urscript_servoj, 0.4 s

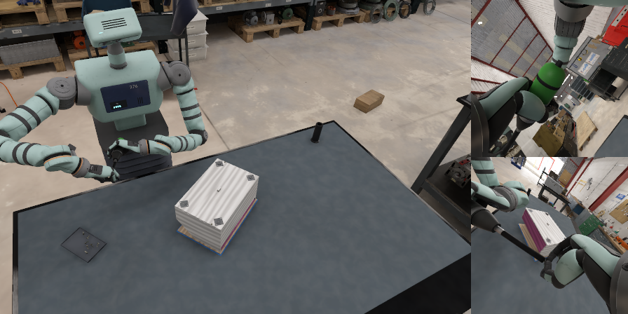R joints 69 66 -50 101 135 -76 0, 471 -148 298, -17 14 -98, 36 93 7, 0, tips 15 34 90, 16 45 91, 5 38 53. L joints 29 13 -36 116 104 -55 -42, 313 -128 276, 0 -85 -53, 18 52 -83, 0, tips 13 -35 102, 18 -40 103, 4 -38 102. Torso joints 266. Base. Camera 1314 -112 1151, -64 34 -69, 42 90 5
servoj([1.2037, 1.1594, -0.8695, 1.7692, 2.3552, -1.3227, 0.0033]) # right
rq_move(255) # right
set_thumb([0.015, 0.034, 0.090]) # right
set_index([0.016, 0.045, 0.091]) # right
set_middle([0.005, 0.038, 0.053]) # right
servoj([0.5054, 0.2190, -0.6268, 2.0234, 1.8219, -0.9633, -0.7267]) # left
rq_move(255) # left
set_thumb([0.013, -0.035, 0.102]) # left
set_index([0.018, -0.040, 0.103]) # left
set_middle([0.004, -0.038, 0.102]) # left
set_torso([0.266])
set_base([0.000, 0.000, 0.0000])

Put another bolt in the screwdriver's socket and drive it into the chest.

servoj([1.2711, 1.1445, -0.9248, 1.7553, 2.3509, -1.3957, 0.0813]) # right
set_thumb([0.016, 0.038, 0.088]) # right
set_index([0.016, 0.040, 0.088]) # right
servoj([0.5065, 0.2211, -0.6276, 2.0284, 1.8155, -0.9623, -0.7197]) # left
set_thumb([0.019, -0.053, 0.094]) # left
set_index([0.015, -0.021, 0.092]) # left
set_middle([0.004, -0.036, 0.101]) # left
set_base([0.000, 0.000, -0.0001])
